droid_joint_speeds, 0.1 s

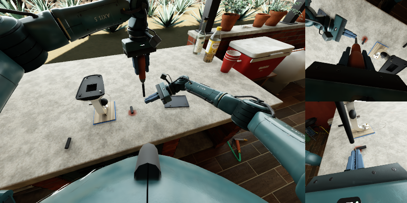R joints 61 20 -74 54 -46 65 -92, 533 15 82, -18 90 -41, 98 19 0, 2. L joints 101 11 -89 66 -80 97 -98, 532 30 268, -1 -1 -100, -44 90 -1, 34. Torso joints 359. Base. Camera 109 -2 527, 68 -2 -73, -3 -100 0

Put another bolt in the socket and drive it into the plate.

[0.00, 0.00, 0.00, 0.01, 0.00, 0.00, 0.00, 1.00, -0.04, 0.01, -0.02, 0.03, -0.03, -0.04, 0.01, 1.00, 0.000, 0.000, 0.000, 0.00]
